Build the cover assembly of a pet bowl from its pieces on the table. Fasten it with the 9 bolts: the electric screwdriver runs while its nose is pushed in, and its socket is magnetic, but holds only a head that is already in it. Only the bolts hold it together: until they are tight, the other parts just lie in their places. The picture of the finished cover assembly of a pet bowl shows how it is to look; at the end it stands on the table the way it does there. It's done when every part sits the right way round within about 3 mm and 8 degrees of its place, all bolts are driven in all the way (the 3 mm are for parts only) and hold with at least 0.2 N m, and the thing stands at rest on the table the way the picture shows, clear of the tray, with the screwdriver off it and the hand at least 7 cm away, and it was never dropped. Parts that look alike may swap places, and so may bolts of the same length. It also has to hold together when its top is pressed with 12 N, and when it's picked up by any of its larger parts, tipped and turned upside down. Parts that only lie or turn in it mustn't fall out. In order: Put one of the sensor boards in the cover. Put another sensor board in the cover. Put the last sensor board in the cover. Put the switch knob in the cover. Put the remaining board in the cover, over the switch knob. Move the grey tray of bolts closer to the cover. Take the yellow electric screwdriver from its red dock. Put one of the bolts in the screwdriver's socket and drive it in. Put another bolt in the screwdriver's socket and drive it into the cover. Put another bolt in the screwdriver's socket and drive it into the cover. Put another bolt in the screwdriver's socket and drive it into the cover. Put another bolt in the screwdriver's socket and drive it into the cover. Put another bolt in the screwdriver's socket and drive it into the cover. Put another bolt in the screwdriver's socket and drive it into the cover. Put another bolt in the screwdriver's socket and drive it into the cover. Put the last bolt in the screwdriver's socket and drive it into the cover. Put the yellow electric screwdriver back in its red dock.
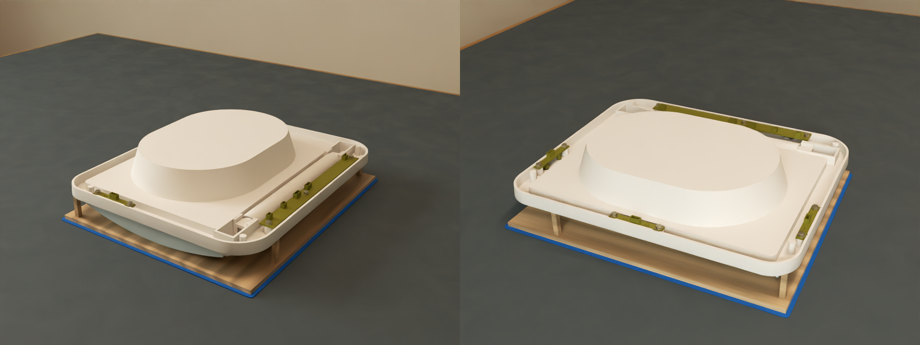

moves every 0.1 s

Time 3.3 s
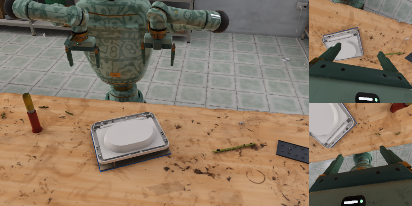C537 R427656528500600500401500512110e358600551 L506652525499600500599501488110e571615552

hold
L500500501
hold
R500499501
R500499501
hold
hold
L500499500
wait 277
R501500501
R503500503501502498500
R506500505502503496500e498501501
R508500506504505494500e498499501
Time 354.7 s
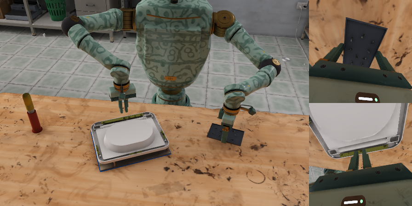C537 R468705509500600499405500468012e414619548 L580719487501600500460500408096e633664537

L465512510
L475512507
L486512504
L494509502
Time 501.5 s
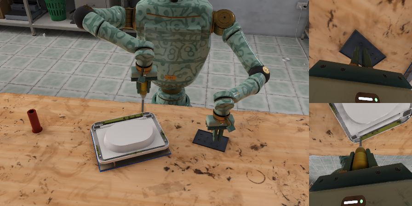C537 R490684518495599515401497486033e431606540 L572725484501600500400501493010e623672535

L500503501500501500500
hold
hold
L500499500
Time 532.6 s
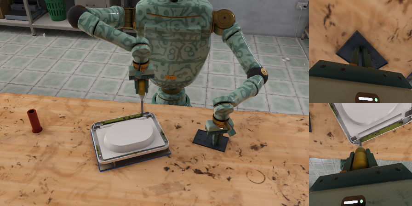C537 R488688523500600499401500486033e424607544 L573731484501600501401501485010e622674536

L500500500500500500490
hold
hold
hold
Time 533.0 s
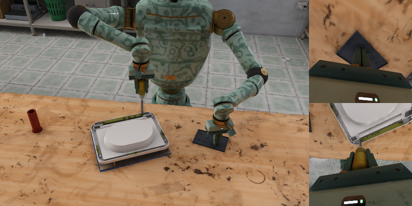C537 R488688523500600499401500486033e424607544 L573731484501600501401501485002e622674536

hold
hold
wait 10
R500499501 L500497501500499500500
R500497501 L500493501500498500500
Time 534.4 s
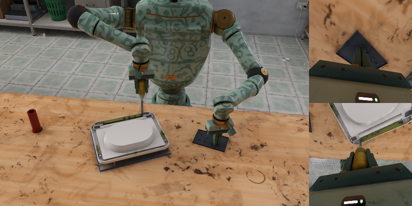C537 R488688523500600500401500486033e424607544 L573730484501600500401501484002e622674536

R500494501 L499489501500494501500
R500491501 L498488502501488502500
R501489500 L496490502502481504500
R502487498500500499500 L494493502502475505500
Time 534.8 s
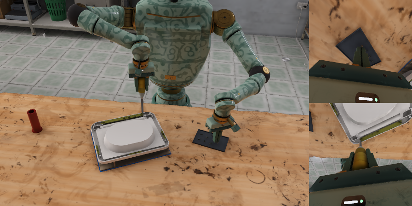C537 R489684523501600500401501486033e424605545 L571726485496600502407497462002e623672536

R507483492499500495500 L494494501503472505500
R512478484499500491500 L495495501504471504500
R519477476499500488500 L495496501505471504500
R525479468498500486500 L494496501505472505500
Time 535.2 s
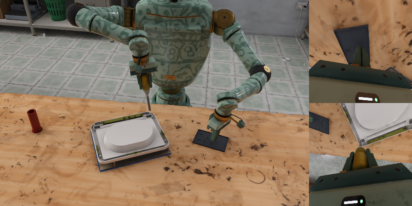C537 R494676516512599499402512486033e423605546 L569724485490599504429496429002e624671536

R530484464497500484500 L494496501505472504500
R532489462497500484500 L494497502506472504500
R533498462497500484500 L493498502506472504500
R534507465497500484500 L493498501507472504500
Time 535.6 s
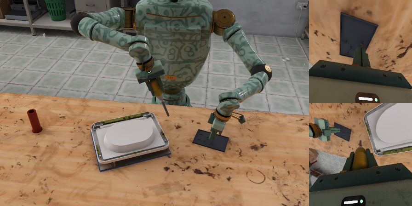C537 R507672500535594497407534485033e427613540 L566723485481598506466499406002e625670536

R531513472498500487500 L493499501508472504500
R526514480498500490500 L493499502508472504500
R520514489498501494500 L493499502508472503500
R512513497499501497500 L493498502509472503500
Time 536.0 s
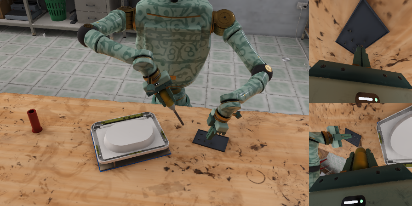C537 R519678490549587495413547485033e433623535 L563723485472596508508511401002e626670536

R507510500 L493498502510472503500
R504506500 L493499502510473503500
L492499502510473503500e500504503
L492500502511473503500
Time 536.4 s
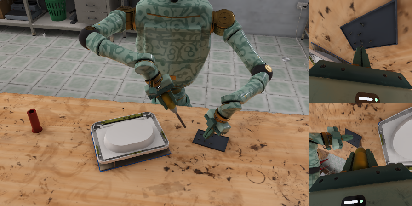C537 R521682490550587494414548485033e435626534 L559723486463593509551528419002e626671537

R500499502 L492500501512473503500
L493499501512474503500
L492498501512474503500
L493499502513474503500
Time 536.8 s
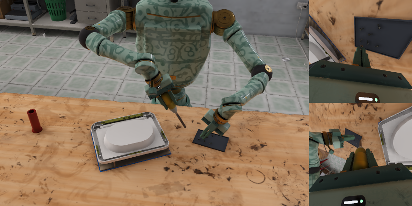C537 R521682490550587494414548485033e434626534 L556722486456589510574542448002e626671537

L492499502514474503500
L492499501514474502500
L492499501514475502500
L492499502515475503500
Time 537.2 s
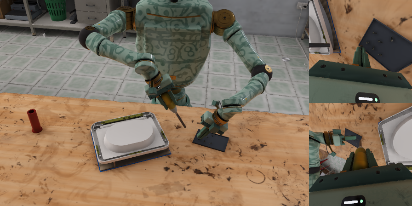C537 R521682490550587494414548485033e434626534 L552722486448585510585552496002e626671537

L492499502515475503500
L492498502516475502500
L492498502516476502500
L493498501516476502500
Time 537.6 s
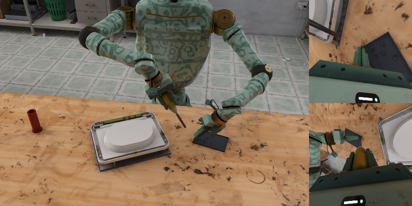C537 R521682490550587494414548485033e434626534 L549722487442581510578551535002e627671537

L493497501517476503500
L492497501518477503500
L492497502518478502500
L492496502518478502500
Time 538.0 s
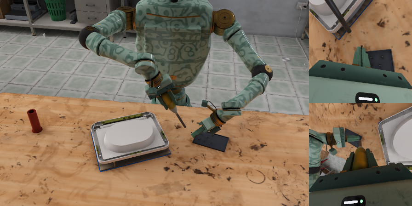C537 R521682490550587494414548485033e434626534 L546721487436576509554537576002e627671537

L493495501519477503500
L493494501519478503500
L493494501518480502500
L492493501517481502500
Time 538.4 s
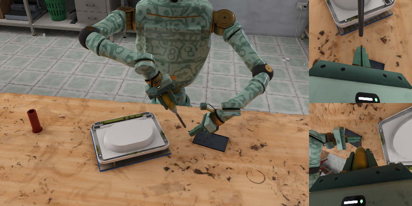C537 R521682490550587494414548485033e434626534 L542719487430571508524513596002e627671538

L493491502514485502500
L494490502509491501500
L496492501504496500500
L497494501
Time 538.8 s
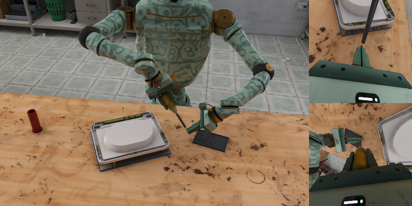C537 R521682490550587494414548485033e434626534 L540715488428569508512501599002e628669537

L498496501500500500500
hold
hold
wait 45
R500500500
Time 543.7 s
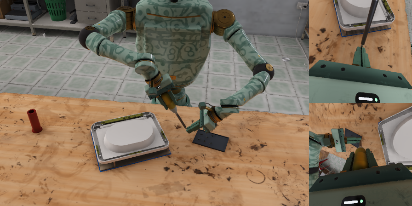C537 R521682490550587494414548485033e434626534 L540715488428569508512501599002e628669537

R501501500
R502501501
R501500501
R500500501
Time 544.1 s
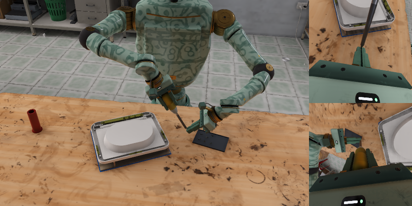C537 R522683490550587494414548485033e435626534 L540715488428569508512501599002e628669537

R500501501
R501501501
R501501501
R501501501
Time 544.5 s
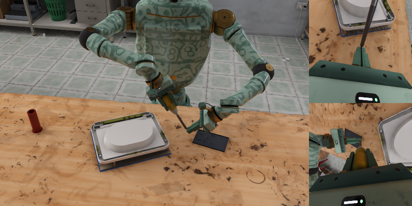C537 R522683490550587494414548485033e435627534 L540715488428569508512501599002e628669537

R501502500
R502503500
R503503501
R503503501
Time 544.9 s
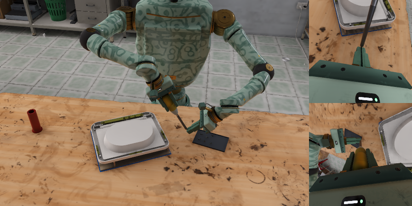C537 R522684490550587494414548485033e436627534 L540716488429570508512501599002e628669537

R503504501
hold
R502503501
hold
R502503501
hold
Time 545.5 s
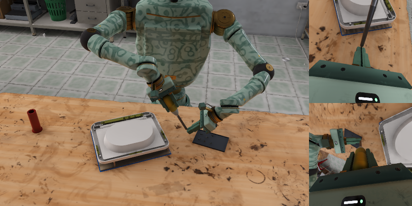C537 R523685490550587494414548485033e436627533 L540716488429570508512501599002e628669537

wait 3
R501501501
R501500501
R500499501
R500499501
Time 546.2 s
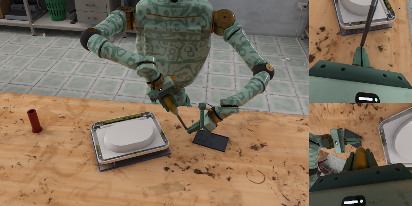C537 R523684490549587494414548485033e436627533 L540716488429570508512501599002e628669537

hold
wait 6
R501500501
R500499501
R499498501
